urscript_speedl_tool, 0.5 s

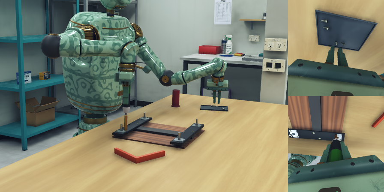R -66 346 1620, -2 100 0, -10 0 -99, 30. L 409 467 2200, 5 97 22, -97 -1 23, 12. Base. Camera 502, 0 20 98, 100 -2 0

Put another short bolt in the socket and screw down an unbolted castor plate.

speedl(in_tool([-0.003, 0.000, -0.026, 0.00, 0.00, 0.00]), a=5) # right
rq_move(254) # right
speedl(in_tool([0.000, 0.000, 0.000, 0.00, 0.00, 0.00]), a=5) # left
rq_move(228) # left
set_base([0.000, 0.000, 0.000])
